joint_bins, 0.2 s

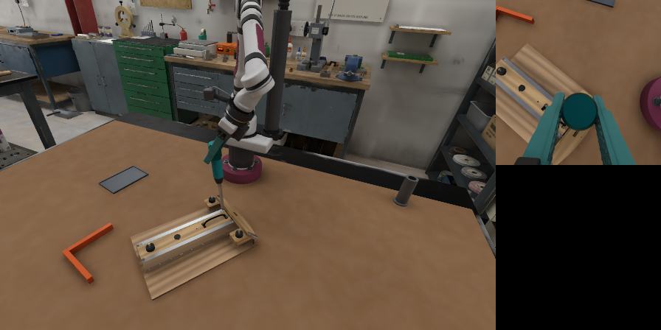R joints -29 6 119 -51 84 -74, 276 32 239, 2 -48 -88, -100 -2 -1, 34. Camera 785 336 599, -78 -30 -55, -39 92 4

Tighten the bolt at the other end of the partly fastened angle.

131 126 131 131 123 128 80
